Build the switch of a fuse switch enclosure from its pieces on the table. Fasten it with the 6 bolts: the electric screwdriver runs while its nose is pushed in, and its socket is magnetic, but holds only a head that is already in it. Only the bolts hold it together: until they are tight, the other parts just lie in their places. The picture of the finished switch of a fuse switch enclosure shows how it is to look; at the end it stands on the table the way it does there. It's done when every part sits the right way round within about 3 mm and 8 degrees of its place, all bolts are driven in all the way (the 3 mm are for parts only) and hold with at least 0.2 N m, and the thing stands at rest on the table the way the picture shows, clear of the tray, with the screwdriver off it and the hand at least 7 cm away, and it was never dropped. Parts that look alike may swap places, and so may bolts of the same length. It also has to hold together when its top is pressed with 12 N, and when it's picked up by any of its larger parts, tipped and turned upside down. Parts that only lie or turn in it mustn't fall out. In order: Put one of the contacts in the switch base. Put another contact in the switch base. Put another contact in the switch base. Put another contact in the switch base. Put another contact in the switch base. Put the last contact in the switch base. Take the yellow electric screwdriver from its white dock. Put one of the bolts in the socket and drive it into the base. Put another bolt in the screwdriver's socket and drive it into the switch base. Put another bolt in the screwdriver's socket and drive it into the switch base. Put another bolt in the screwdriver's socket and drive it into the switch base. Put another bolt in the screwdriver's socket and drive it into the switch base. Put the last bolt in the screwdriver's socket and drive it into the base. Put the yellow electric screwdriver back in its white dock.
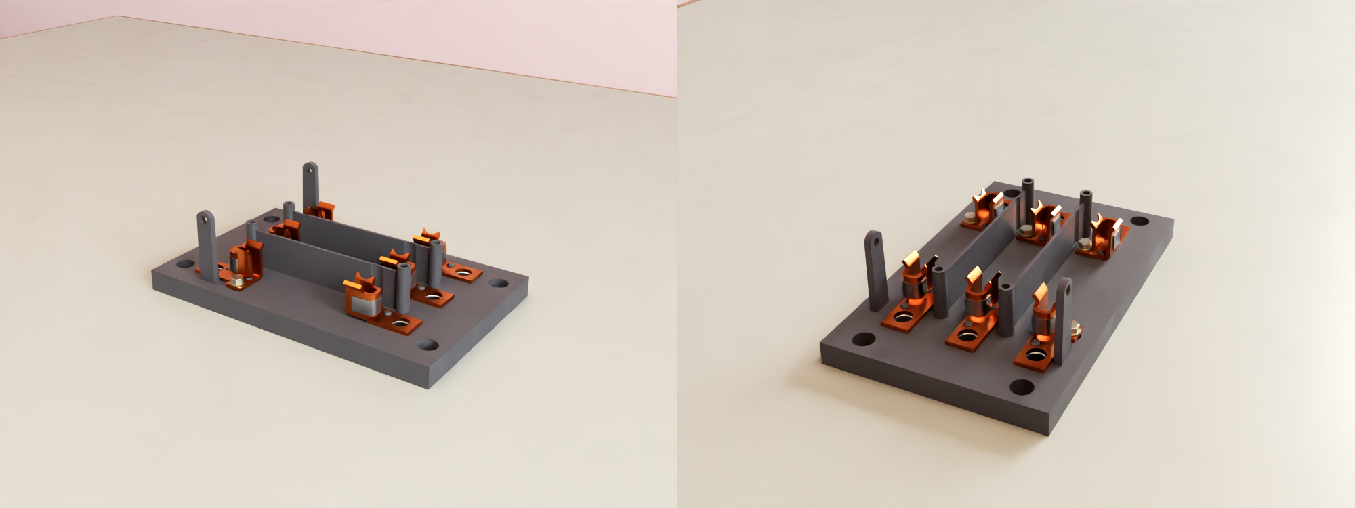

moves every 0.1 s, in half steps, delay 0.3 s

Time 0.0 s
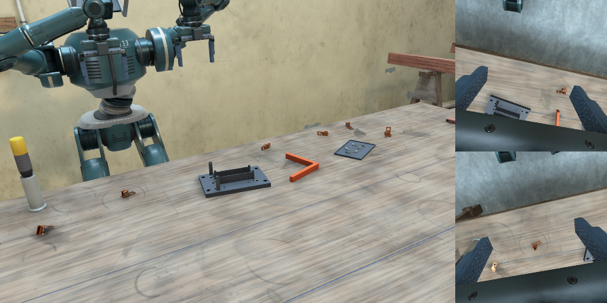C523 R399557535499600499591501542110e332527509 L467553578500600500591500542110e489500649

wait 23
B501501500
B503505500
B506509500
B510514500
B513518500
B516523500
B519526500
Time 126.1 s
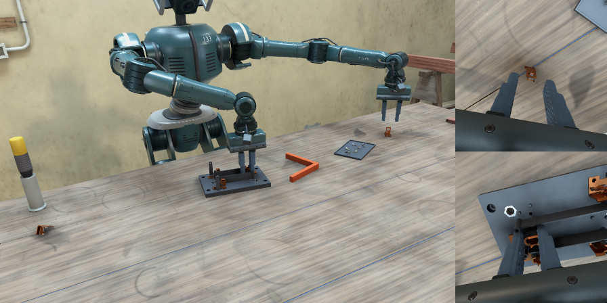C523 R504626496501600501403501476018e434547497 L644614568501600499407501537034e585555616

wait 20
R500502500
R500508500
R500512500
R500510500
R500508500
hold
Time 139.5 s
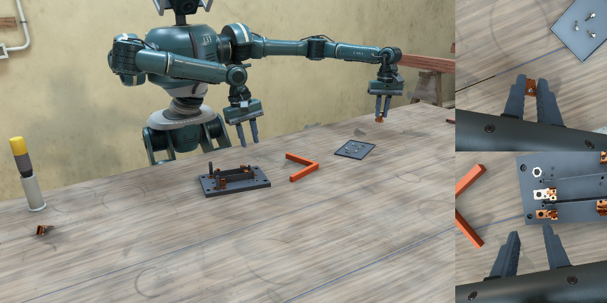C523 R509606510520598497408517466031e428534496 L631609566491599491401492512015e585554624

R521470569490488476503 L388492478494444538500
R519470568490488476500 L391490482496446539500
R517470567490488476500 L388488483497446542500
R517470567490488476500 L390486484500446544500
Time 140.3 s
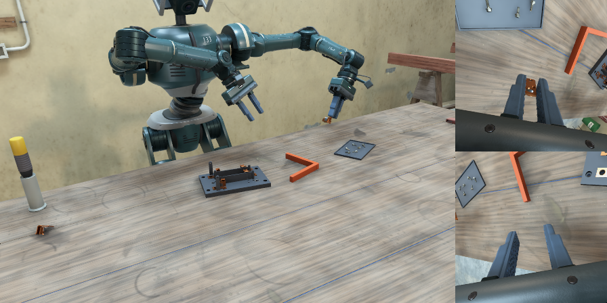C523 R517594539554584491427541446034e431527499 L584604559459584463440445441015e580546647

R504490521 L389486481512458553500
L392488483513460554500
L396488485513462554500
R500500500 L398486486513466554500
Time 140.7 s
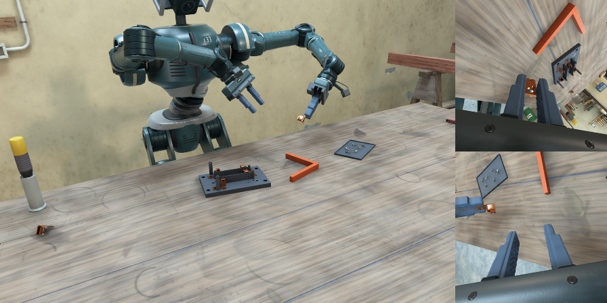C523 R519590549563577490435545439034e436526501 L561601555446569452484436425015e578543652

L410486488512472548500
L431492491510482535500
L456496493508490523500
L481498496
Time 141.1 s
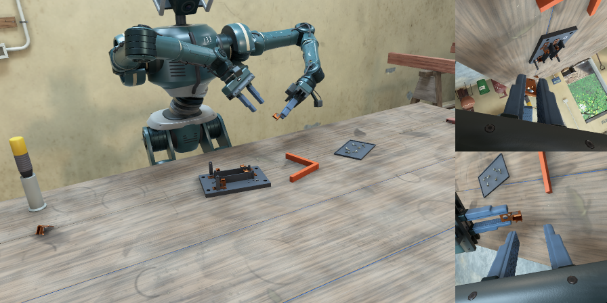C523 R519590549563577490435545440034e437526502 L539599552437552443529447420015e578542652

L496500500501498503500
hold
hold
hold
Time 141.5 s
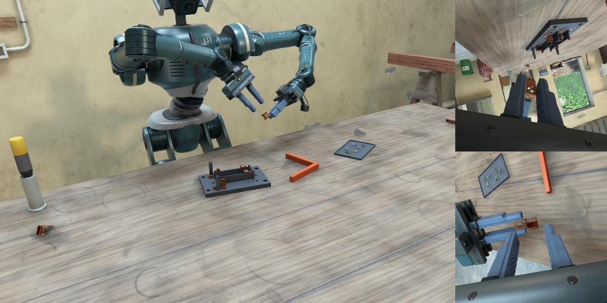C523 R519590549563577490435545440034e437526502 L531598551434545440541455420015e578544651

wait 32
R503502499499500497496
R513514498501500498500
R520528497
R523532497
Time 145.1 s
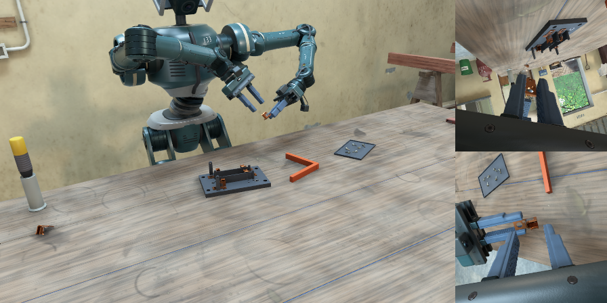C523 R519590549563577490435546440034e437526502 L531598551434545440542455421015e578543651

R520526497501500498500
R515522497
R512516500
R506510501
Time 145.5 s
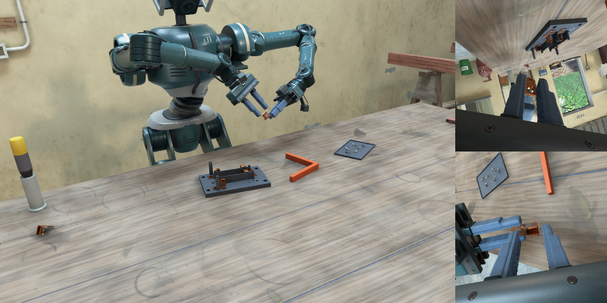C523 R523596548564576490435547440030e440532502 L531598551434545440542455421015e578543651

hold
hold
R501498498500500500481
hold
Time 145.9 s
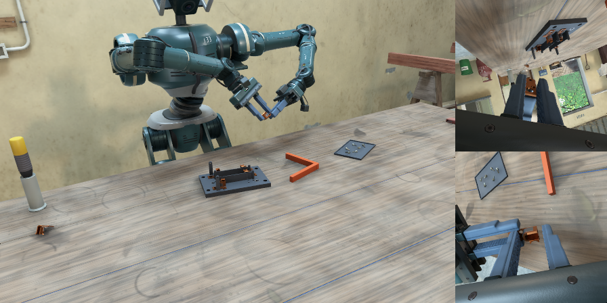C523 R525598548564576490435547440030e441534502 L531598551434545440542455421015e578543651

R500500500
hold
hold
hold
hold
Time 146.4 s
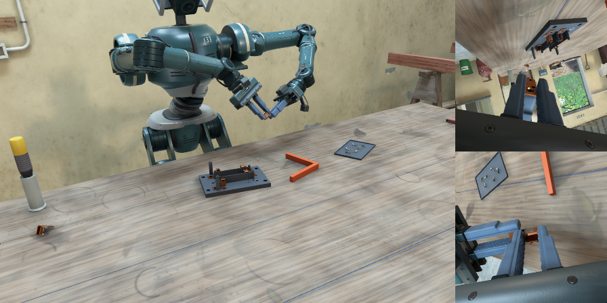C523 R525598548564576491435547440019e441534502 L531598551434545440541455421015e578544651

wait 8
R500500500
hold
hold
hold
hold
hold
hold
hold
L500498500500500500514
L500498500500500500511
hold
hold
L508496507
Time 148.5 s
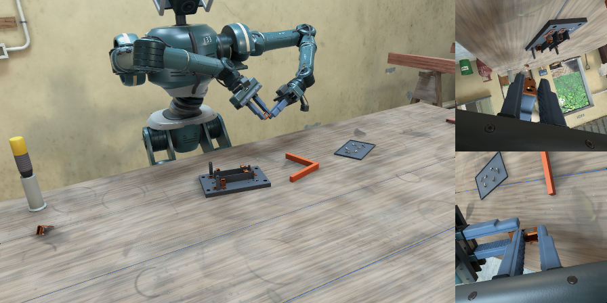C523 R525598548564576491435547440018e441534502 L531598551434545440541455421024e578543651

L521484519
L538476531500502496500
L550476533499506486504e477476537
R494496499497498501500e497486501 L550486521501512470500
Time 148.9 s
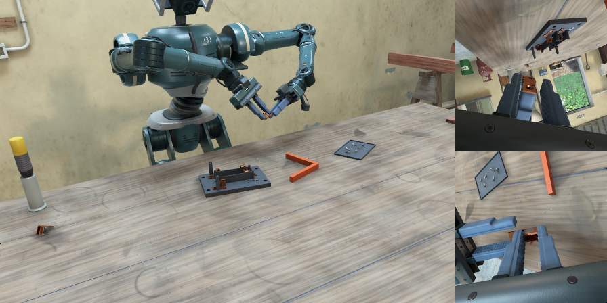C523 R525598548564576491435547440018e441534502 L532597552434545440541455421026e578543652

R484486496496494502500 L537500500503520454500
R475486484489484507500 L525512484507528442500
R471498465475466516500 L520516472509534439500
R469508453468454521500 L524516470510536441505
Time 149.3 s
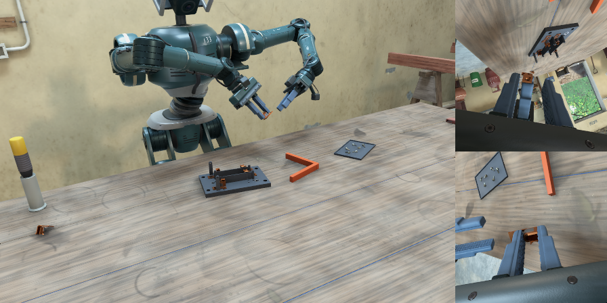C523 R524597548564576490436546439018e441533502 L542593557438556444529450418030e574538658

R467512449467448523500e469448503 L524514470512538442500
R464514450467446523500 L526514471515542444500
R466512451468444521500 L525514473519544446500e525552395
R466512451469442522500 L524514474521544450500
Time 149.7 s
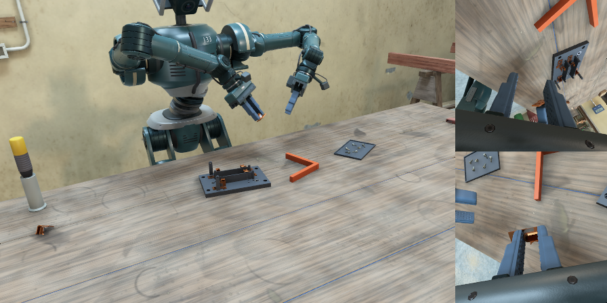C523 R518597540557582492451526417018e435524501 L547596552457582463484453413035e580544648

R466512451471442523500e477470503 L523510476524546454500
R466512451474442522500 L521510480523542463500
R467514449475440520500 L516508484520532472500
R466516451477438521500 L510504490514520483500
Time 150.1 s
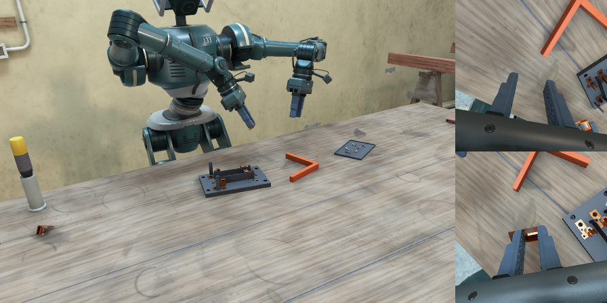C523 R511600529546589493488499401018e429516502 L551598546483598485443478421035e585556626

R466516451477438521500 L505500496507510492500
R467514454479436520500
R465510453482436520500
R463508452485436519500
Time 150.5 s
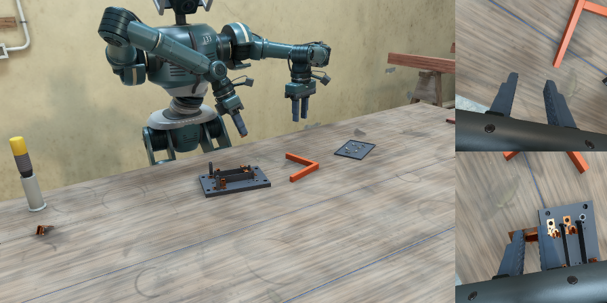C523 R504602518534594495532483407018e424514501 L554599542500600500426500433035e585558611

R464508450486434520500
R464512450488434521500
R464512450490434517500 L500500500
R463512452493434517500e485516494
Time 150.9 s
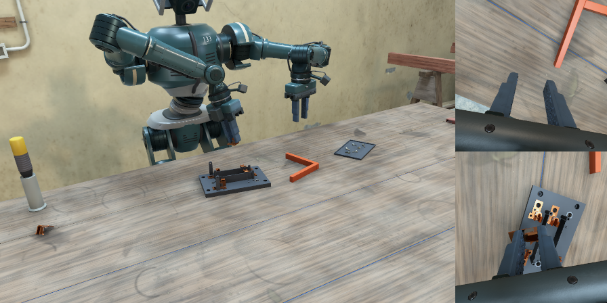C523 R496604508522597497573481435018e418518498 L554599542500600500425500433035e585558610

R463512452493434517500
R468518455495436518500
R475532463497440517500
R483544477499452513500
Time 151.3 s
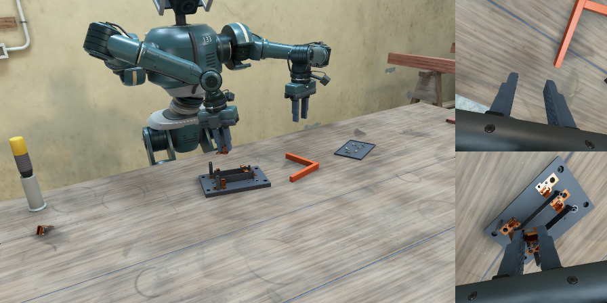C523 R489607497510599498597489478018e414522496 L554599542500600500425500433035e585558610

R490546490500466509500
R497536498500482504500
R500518500500492500500
hold
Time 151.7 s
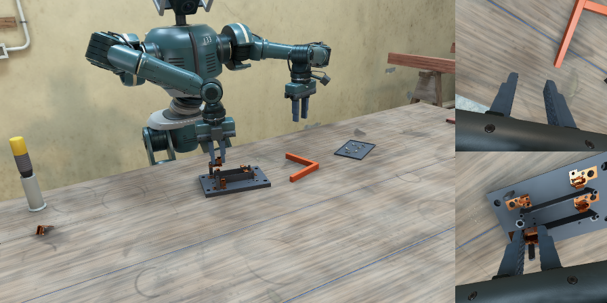C523 R484615491500600499598500518018e414528494 L554599542500600500425500433035e585559610

hold
hold
hold
hold
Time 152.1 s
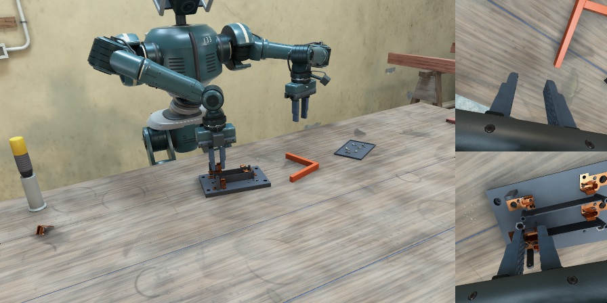C523 R484618491499600499597501523018e415531494 L554599542500600500425500433035e585559610

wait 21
R502512501
R502528501499498502500
R501534498
R499530497
R499518497
hold
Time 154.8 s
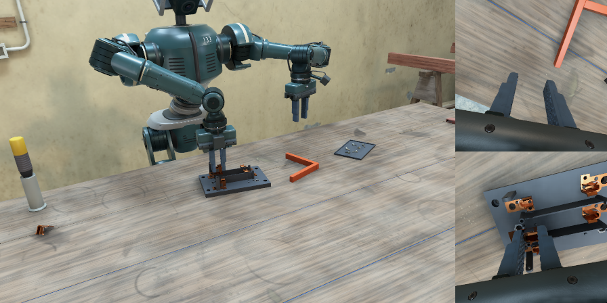C523 R485621491499600499597501524018e417533494 L554599542500600500425500433035e585559610

hold
hold
hold
hold
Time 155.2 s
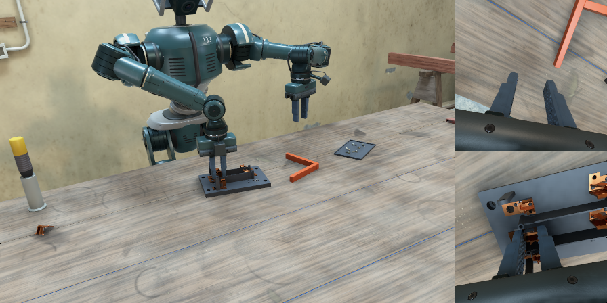C523 R484625491499600499597501524018e417535493 L554599542500600500425500433035e585559610

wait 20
R500502500
R500506500
R503510499
R503510499
R502508501e506500501
hold
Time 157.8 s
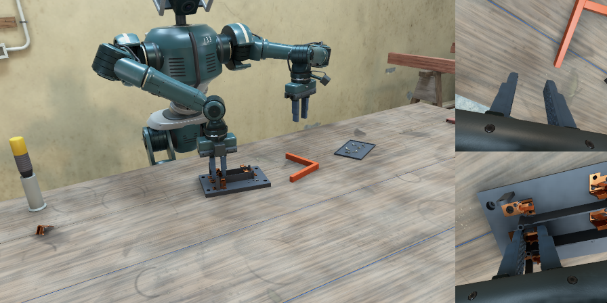C523 R485626491499600499597501524018e418536493 L554599542500600500425500433035e585559610

R499502502
hold
hold
hold
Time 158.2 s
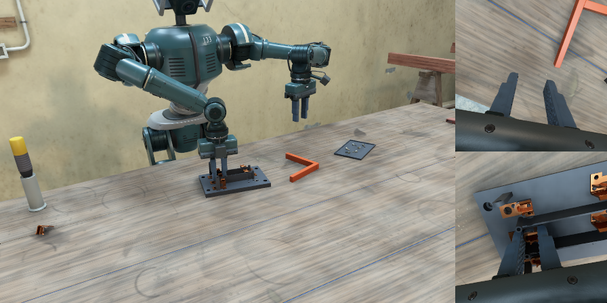C523 R485627491499600499597502524018e419536494 L554599542500600500425500433035e585559610

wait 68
R500502500502500501514
R500502500502500501508
R501498498
hold
hold
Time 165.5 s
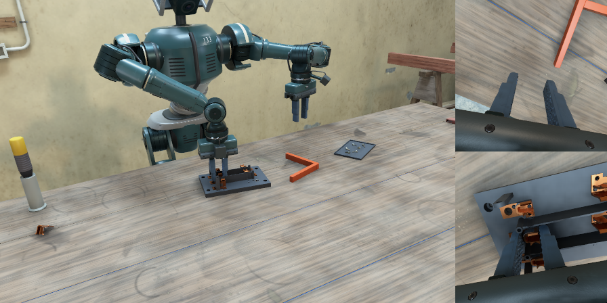C523 R485627491498600499597502524028e419536494 L554599542500600500425500433035e585559610

R499484497
R499462497
R497444498
R494434499500500500504
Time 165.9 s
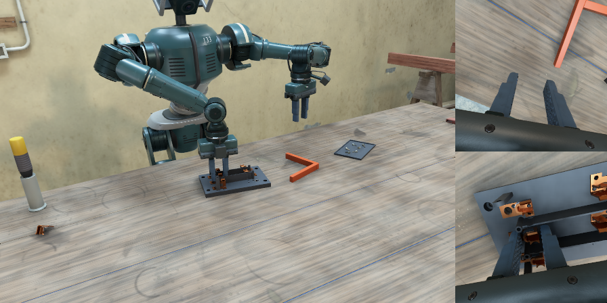C523 R485627491498600500597502524026e419536494 L554599542500600500425500433035e585559610

R472444489500504500500
R440468476500508500500e438474500
R415486463500510500500
R406496459500510500500
